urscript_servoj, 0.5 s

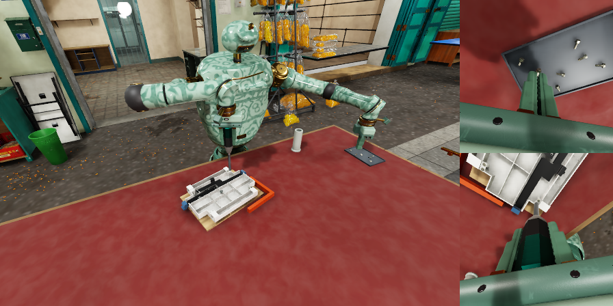R joints 122 50 -94 125 140 -111 -39, 426 -189 184, -1 0 -100, -50 -87 0, 33. L joints 63 62 -44 86 110 -117 -72, 535 457 31, 1 1 -100, 80 -60 0, 2. Torso joints 200. Base. Camera 1079 -452 598, -77 32 -55, 41 91 -5
servoj([2.1341, 0.8676, -1.6469, 2.1878, 2.4510, -1.9322, -0.6779]) # right
rq_move(178) # right
servoj([1.0973, 1.0759, -0.7760, 1.5038, 1.9169, -2.0506, -1.2580]) # left
rq_move(251) # left
set_torso([0.200])
set_base([0.000, 0.000, 0.0000])

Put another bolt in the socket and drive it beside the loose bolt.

servoj([2.1271, 0.8696, -1.6486, 2.1946, 2.4385, -1.9280, -0.6754]) # right
rq_move(255) # right
servoj([1.2636, 1.0145, -0.9455, 1.6125, 2.1400, -2.1312, -0.4778]) # left
rq_move(255) # left
